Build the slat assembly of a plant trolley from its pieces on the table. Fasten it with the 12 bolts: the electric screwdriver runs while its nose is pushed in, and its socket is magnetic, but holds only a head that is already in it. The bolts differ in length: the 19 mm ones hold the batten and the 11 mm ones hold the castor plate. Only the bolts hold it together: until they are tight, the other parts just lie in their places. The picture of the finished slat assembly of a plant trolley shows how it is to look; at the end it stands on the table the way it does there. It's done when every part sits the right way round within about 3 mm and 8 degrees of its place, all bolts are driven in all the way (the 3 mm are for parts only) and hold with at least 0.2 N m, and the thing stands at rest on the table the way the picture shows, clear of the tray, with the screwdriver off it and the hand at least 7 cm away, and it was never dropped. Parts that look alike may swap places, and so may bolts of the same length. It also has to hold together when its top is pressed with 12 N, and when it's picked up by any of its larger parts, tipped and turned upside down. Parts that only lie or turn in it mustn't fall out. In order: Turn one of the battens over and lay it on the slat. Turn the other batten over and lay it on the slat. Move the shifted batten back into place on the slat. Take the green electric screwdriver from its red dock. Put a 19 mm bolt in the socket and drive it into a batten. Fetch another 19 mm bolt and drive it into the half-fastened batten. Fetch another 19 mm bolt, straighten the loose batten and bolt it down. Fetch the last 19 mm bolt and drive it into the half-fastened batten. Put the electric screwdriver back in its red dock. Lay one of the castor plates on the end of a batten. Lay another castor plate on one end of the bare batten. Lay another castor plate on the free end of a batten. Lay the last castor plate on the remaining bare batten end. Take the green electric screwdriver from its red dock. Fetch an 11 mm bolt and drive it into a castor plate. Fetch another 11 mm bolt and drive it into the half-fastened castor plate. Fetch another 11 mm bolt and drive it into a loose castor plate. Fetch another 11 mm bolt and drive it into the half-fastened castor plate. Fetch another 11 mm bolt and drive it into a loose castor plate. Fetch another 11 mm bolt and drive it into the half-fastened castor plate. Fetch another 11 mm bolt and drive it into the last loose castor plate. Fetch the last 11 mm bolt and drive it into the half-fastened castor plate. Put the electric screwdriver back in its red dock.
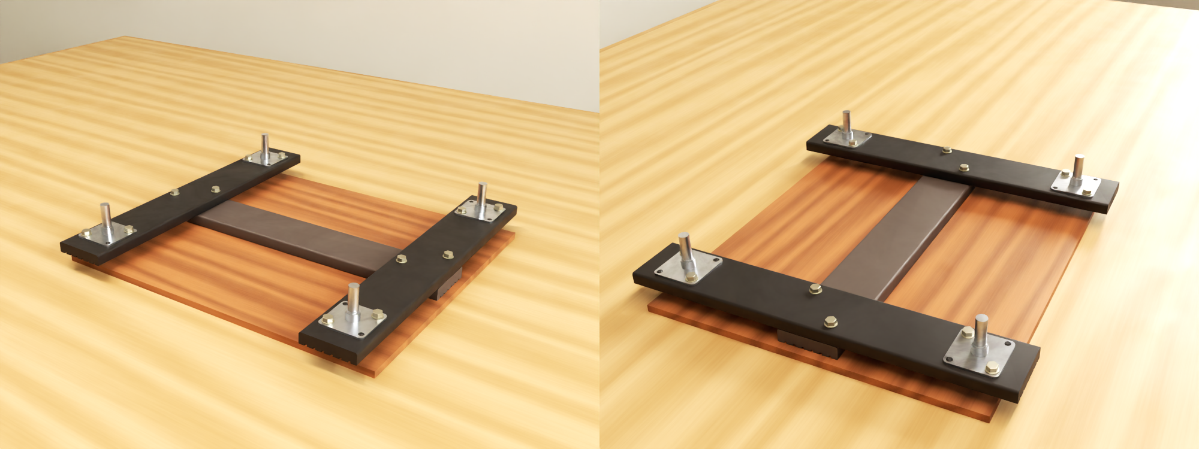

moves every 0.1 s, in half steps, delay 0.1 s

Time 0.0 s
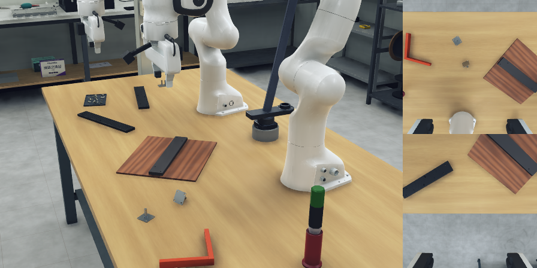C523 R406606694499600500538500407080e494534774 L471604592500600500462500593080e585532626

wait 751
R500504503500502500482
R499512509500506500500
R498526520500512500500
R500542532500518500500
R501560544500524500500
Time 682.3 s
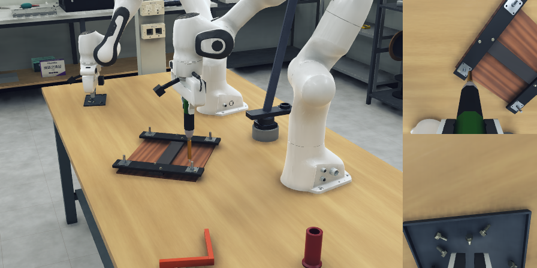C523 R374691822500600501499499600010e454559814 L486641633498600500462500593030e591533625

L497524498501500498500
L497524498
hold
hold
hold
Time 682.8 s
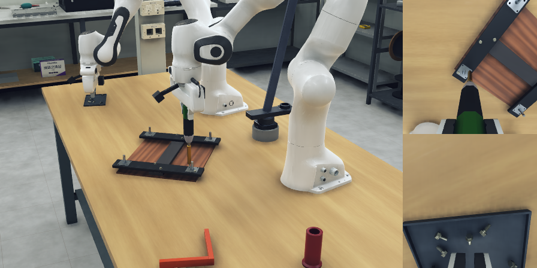C523 R374691822500600501499499600010e455559814 L486646632499600500462499593030e587532624

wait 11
L500500500
L500504500
L500510500
L500512500
L500512500
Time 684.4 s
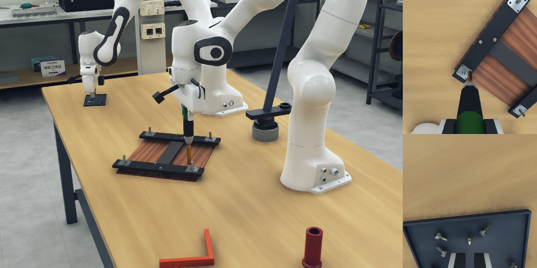C523 R374691822500600501499499600010e454559814 L486647633499600500462499593030e586532625

L500512500
L500514500
hold
L503506500
hold
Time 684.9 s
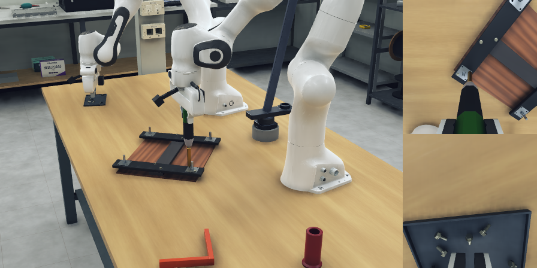C523 R374691822500600501499499600010e454559814 L485649633499600500462500593030e584532625

L500508500
L500508500
hold
hold
hold
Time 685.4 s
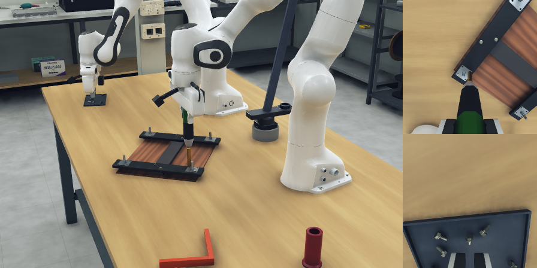C523 R374691822500600501499499600010e454559814 L486649633499600500462500593030e584532625

hold
L503508500
L503510500
hold
L500508500
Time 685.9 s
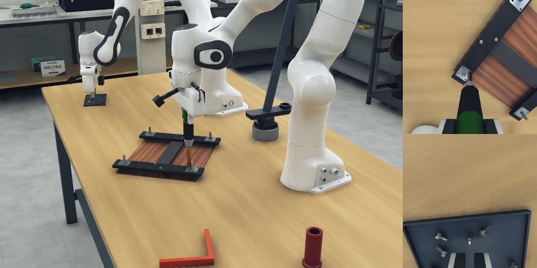C523 R374691822500600500499499600010e454559814 L486649633499600500462499593030e584532625

hold
hold
L503510500
hold
hold
